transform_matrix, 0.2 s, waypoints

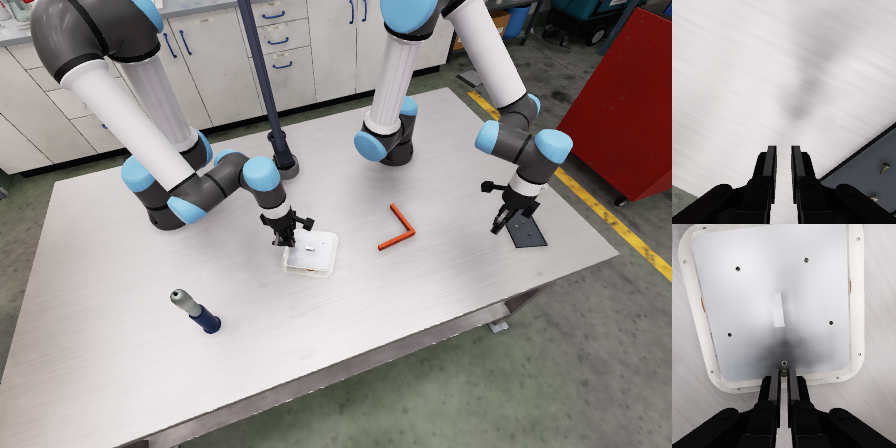R 350 -65 57, 6 7 -100, 82 -58 1, 5. L 531 528 75, 9 -12 -99, -42 90 -15, 12. Camera 871 -69 829, -56 16 -81, 33 94 -4
right matrix: 0.573 0.818 0.059 0.350 0.814 -0.576 0.072 -0.065 0.093 0.007 -0.996 0.057; gripper: 0.005
left matrix: -0.906 -0.415 0.086 0.531 -0.423 0.898 -0.121 0.528 -0.027 -0.146 -0.989 0.075; gripper: 0.012

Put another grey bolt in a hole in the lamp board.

right gripper: 0.000
left matrix: -0.917 -0.356 0.179 0.531 -0.364 0.931 -0.009 0.571 -0.164 -0.073 -0.984 0.075
